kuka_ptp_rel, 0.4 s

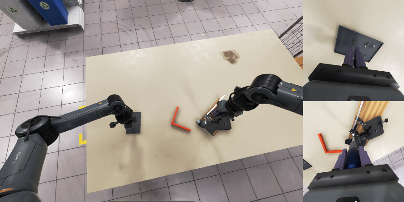R joints 103 64 -125 115 -66 -6 -27, 394 -359 204, 1 -1 -100, -25 -97 1, 35. L joints 50 33 -84 96 -72 -34 67, 372 125 44, 1 -5 -100, 98 19 0, 9. Torso joints 505. Base. Head 0 69. Camera 216 0 852, 36 0 -93, 0 -100 0

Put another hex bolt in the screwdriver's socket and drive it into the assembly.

R: PTP_REL {A1 -0.59, A2 -0.21, A3 -0.08, A4 -0.41, A5 0.53, A6 -0.27, A7 -0.21}
R: GRIP(0.0)
